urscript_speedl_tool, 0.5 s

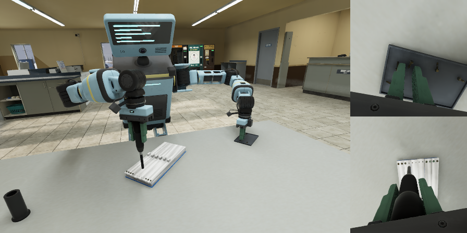R -145 271 566, -1 100 -3, -93 0 36, 34. L 371 453 904, -2 100 -1, 61 2 79, 13. Base. Camera 474, -1 32 95, 100 4 0

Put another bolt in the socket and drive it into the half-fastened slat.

speedl(in_tool([0.000, 0.000, 0.000, 0.00, 0.00, 0.00]), a=5) # right
rq_move(254) # right
speedl(in_tool([-0.001, 0.000, 0.014, 0.00, 0.00, -0.05]), a=5) # left
rq_move(234) # left
set_base([0.000, 0.000, 0.000])
